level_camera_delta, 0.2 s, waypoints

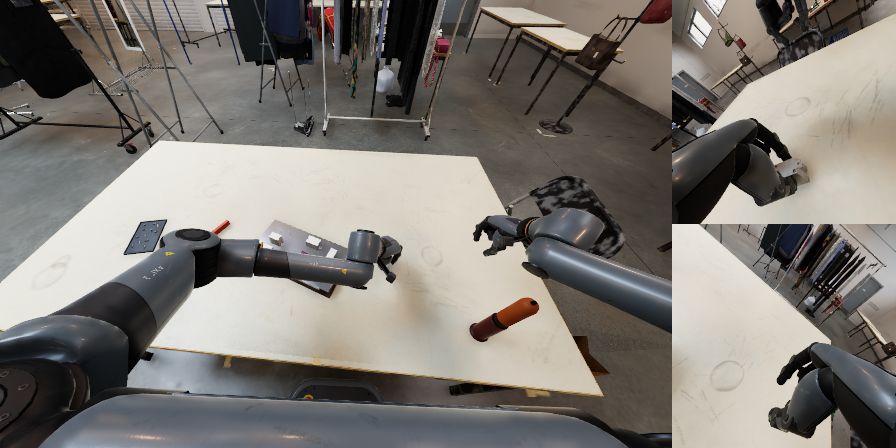R 417 523 358, 0 100 -1, 3 1 100, 18, tips 16 22 123, 26 71 125, 6 43 74, -13 40 67. L 160 630 358, 3 100 2, -74 3 -67, 7, tips 17 -31 124, 25 -65 125, 6 -44 74, -13 -41 66. Base. Camera 667, 0 77 64, 100 0 0

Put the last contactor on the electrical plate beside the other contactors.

R500500500500500500501t500501500i500500500m500500500r500500500 L500499500500500500493t502487496i499512496m500500497r500500497 B500500500
